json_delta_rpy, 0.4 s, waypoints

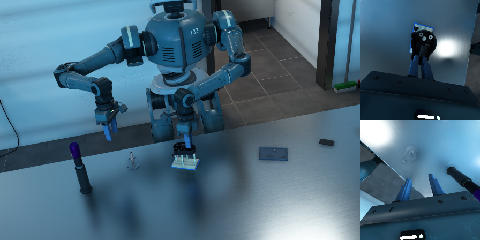R 442 -357 172, 0 0 -100, 88 -47 1, 44. L 507 -69 102, 0 0 -100, -89 46 0, 9. Base. Camera 1921 -257 1130, -84 10 -54, 18 98 -10

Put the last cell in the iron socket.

{"right": {"position": {"x": -0.1, "y": -0.1, "z": 0.4}, "rotation": {"roll": 0.2, "pitch": 0.2, "yaw": 0.6}}, "left": {"position": {"x": 0.0, "y": -0.6, "z": -10.4}, "rotation": {"roll": -0.1, "pitch": 0.0, "yaw": 0.0}, "grip": 0.00}, "base": {"forward": 0.0, "left": 0.2, "turn_left": 0.0}}
